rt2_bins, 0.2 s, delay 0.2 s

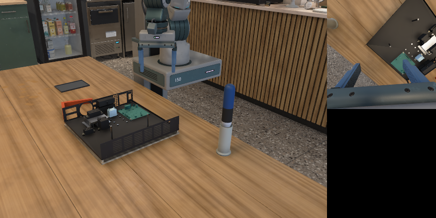R 377 -325 1002, 1 0 -100, -64 -77 -1, 93. Base. Camera 1146 -868 1304, -72 54 -43, 59 81 0

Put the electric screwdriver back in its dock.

0 93 114 123 128 127 100 7 128 128 128
